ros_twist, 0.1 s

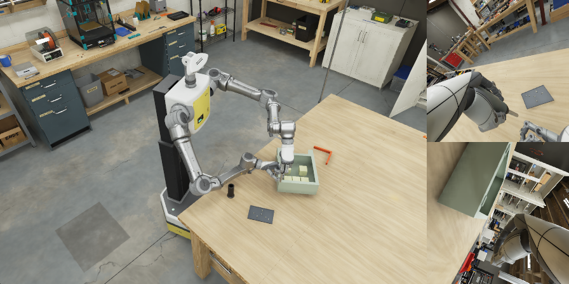R 702 -124 183, 84 -48 -26, 50 86 5, 0, tips 19 45 122, 20 56 123, 7 48 69, -11 46 61. L 700 -165 320, 1 8 -100, -39 92 6, 22, tips 15 -31 133, 27 -69 134, 7 -69 134, -11 -46 61. Base. Camera 844 -1337 1554, -32 66 -68, 91 42 -1

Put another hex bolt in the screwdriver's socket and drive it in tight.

right_twist: {linear: {x: -0.007, y: -0.079, z: 0.014}, angular: {x: 0.00, y: 0.00, z: 0.00}}
right_gripper: {position: 0.000}
right_thumb: {thumb_x: 0.000, thumb_y: 0.000, thumb_z: 0.000}
right_index: {index_x: 0.000, index_y: 0.000, index_z: 0.000}
right_middle: {middle_x: 0.000, middle_y: 0.000, middle_z: 0.000}
right_ring: {ring_x: 0.000, ring_y: 0.000, ring_z: 0.000}
left_twist: {linear: {x: 0.001, y: 0.001, z: -0.005}, angular: {x: 0.01, y: 0.01, z: -0.95}}
left_gripper: {position: 0.006}
left_thumb: {thumb_x: 0.000, thumb_y: 0.000, thumb_z: 0.000}
left_index: {index_x: 0.000, index_y: 0.000, index_z: 0.000}
left_middle: {middle_x: 0.000, middle_y: 0.000, middle_z: 0.000}
left_ring: {ring_x: 0.000, ring_y: 0.000, ring_z: 0.000}
cmd_vel: {linear: {x: 0.000, y: 0.000}, angular: {z: 0.00}}
